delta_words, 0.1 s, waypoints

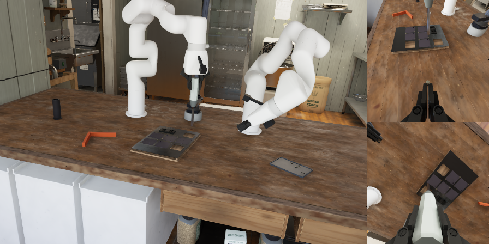R 66 313 1333, 1 100 0, -96 1 -29, 34. L 277 454 1214, -65 67 36, 48 -1 88, 2. Camera 604, 2 35 94, 100 -5 0

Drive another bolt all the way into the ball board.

R up 1 tipaway 0 close 34 L left 26 down 1 away 15 tipaway 2 ccw 1 tipleft 4 close 2
